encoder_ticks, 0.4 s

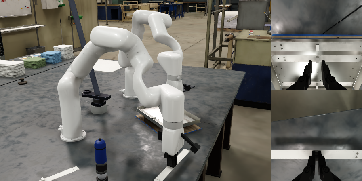R joints 28 37 -43 105 33 50 -23, 611 -419 820, 0 0 -100, -14 -99 0, 7. L joints 3 16 33 125 -12 43 98, 454 54 853, 0 -1 -100, 81 -59 0, 24. Camera 911 -1338 1432, -42 85 -32, 90 44 -1
2367,2475,1563,3247,2420,2617,1789,7,2082,2225,2421,3465,1910,2534,3161,24

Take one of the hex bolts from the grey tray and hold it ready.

2501,2353,1489,3316,2335,2649,1959,0,1997,2064,2416,3583,2038,2543,2982,9
